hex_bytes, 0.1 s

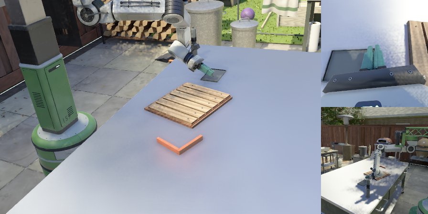R 186 752 1617, 75 48 -44, -43 -14 -89, 6. Base. Camera 1559, -5 50 87, 99 10 0

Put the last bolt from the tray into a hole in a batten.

7FB9077B87D97117E5EFB800800800
